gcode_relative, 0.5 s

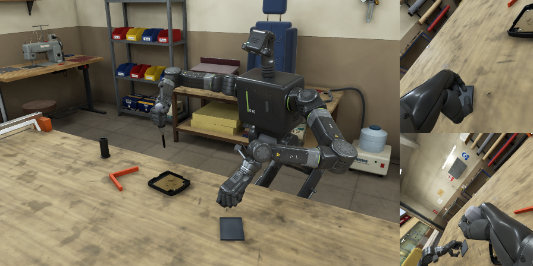R 543 -134 272, 5 100 0, 100 -5 1, 0, tips 35 64 103, 20 37 68, 5 36 69, -9 31 65, -21 30 63. L 592 259 47, -2 1 -100, -97 26 2, 3, tips 18 -34 106, 18 -60 107, 6 -43 74, -10 -41 66, -21 -39 59. Base. Camera 1328 897 734, -63 -67 -39, -73 69 -2

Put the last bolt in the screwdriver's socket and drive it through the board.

T1 G91 G1 X5.9 Y1.3 Z-3.2 A0.0 B0.3 C0.0 S0.0
T2 G91 G1 X4.6 Y0.8 Z-3.8 A0.0 B0.3 C0.0 S2.5
M100 (base) -12.6 -3.8 0.0
